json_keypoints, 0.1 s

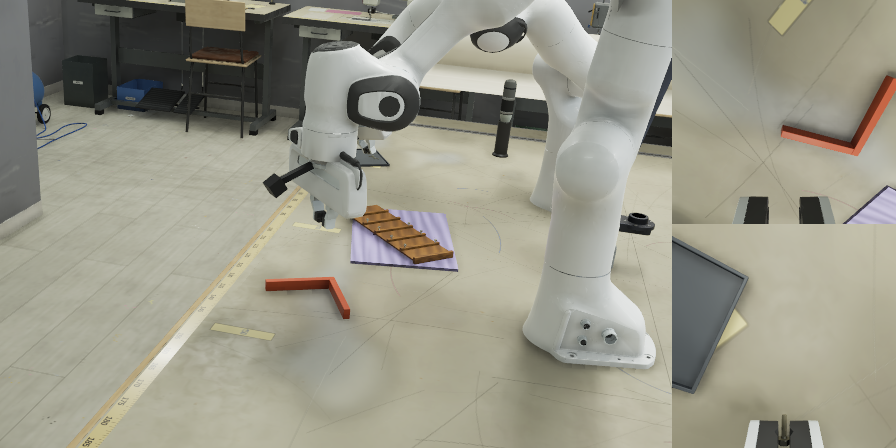R 567 -394 67, -40 -12 -91, -76 59 25, 6. L 481 470 200, 0 0 -100, 68 -74 0, 17. Camera 202 1715 701, 19 -91 -37, -97 -23 7
{"right": {"points": [614.3, -379.8, 176.6, 576.6, -402.1, 64.1, 556.7, -386.7, 70.7]}, "left": {"points": [481.2, 469.5, 320.0, 493.7, 456.2, 200.0, 469.0, 483.0, 200.0]}}

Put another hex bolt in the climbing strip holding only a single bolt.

{"right": {"points": [599.8, -343.2, 176.8, 556.8, -347.8, 64.5, 540.2, -339.8, 72.3]}, "left": {"points": [481.0, 469.5, 320.1, 493.5, 456.4, 200.1, 468.8, 483.3, 200.1]}}
